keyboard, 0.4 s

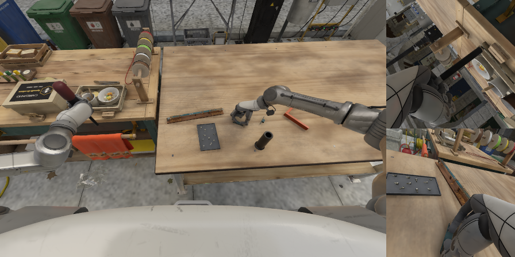R 237 675 455, -11 97 -24, -87 2 49, 5, tips 17 35 122, 18 65 124, 7 47 75, -11 44 67. L -457 447 397, -71 10 70, -71 -11 -70, 0, tips 23 -66 114, 22 -45 69, 6 -43 69, -10 -39 64. Base. Head 0 58. Camera 683, 0 85 53, 100 0 0

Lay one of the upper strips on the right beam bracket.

R> a3 r2 s3 i19 l10 x3 ring 0 0 -1
